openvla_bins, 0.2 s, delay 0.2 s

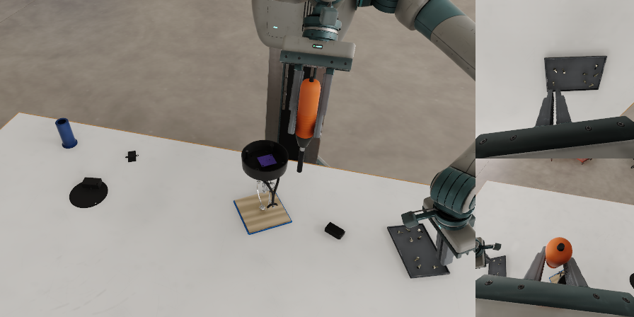R 127 -55 786, -14 98 16, -97 -17 19, 36. L 479 228 955, 28 65 71, -23 -67 71, 6. Base. Camera 1626, -1 -73 -68

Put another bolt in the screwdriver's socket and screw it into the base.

128 128 128 128 128 128 53 128 129 128 128 128 128 16 128 128 128
